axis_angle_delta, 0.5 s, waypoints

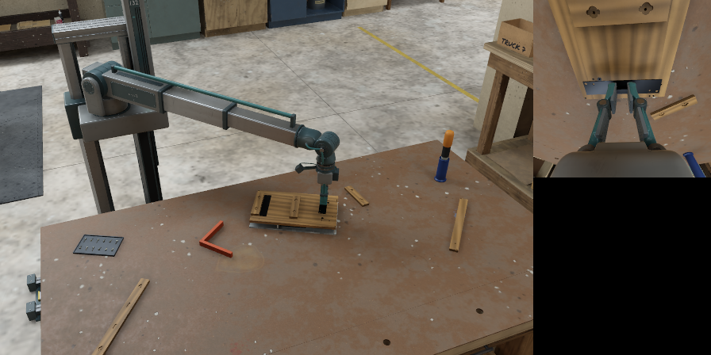R 766 652 87, 0 -1 -100, -87 49 0, 17. Base. Camera 2114 -33 1209, -78 27 -56, 34 94 -2

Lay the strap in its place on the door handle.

position: 0.2 0.7 -1.3; rotation: 0.50 -0.63 0.60 0.4; gripper: 0.9
base: 0.0 0.0 0.0
